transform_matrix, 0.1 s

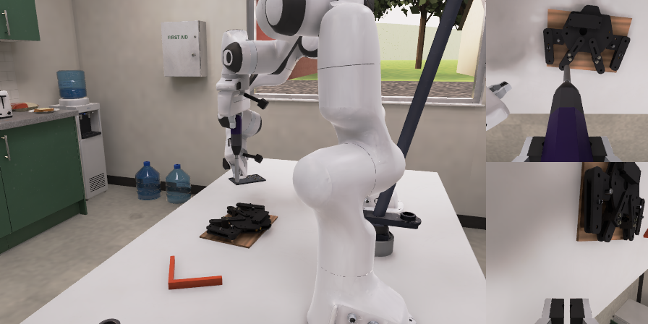R 529 -250 95, -24 65 -72, 1 75 67, 5. L 459 -70 340, 1 0 -100, 0 100 0, 34. Camera 17 1080 545, 33 -91 -26, -94 -34 -1
right matrix: -0.971 0.006 -0.237 0.529 -0.154 0.746 0.648 -0.250 0.181 0.666 -0.724 0.095; gripper: 0.005
left matrix: -1.000 -0.001 0.006 0.459 -0.001 1.000 -0.002 -0.070 -0.006 -0.002 -1.000 0.340; gripper: 0.034

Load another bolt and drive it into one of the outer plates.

right matrix: -0.942 -0.260 -0.212 0.536 -0.336 0.740 0.583 -0.278 0.005 0.620 -0.784 0.095; gripper: 0.007
left matrix: -1.000 -0.001 0.006 0.464 -0.001 1.000 -0.002 -0.076 -0.006 -0.002 -1.000 0.350; gripper: 0.024
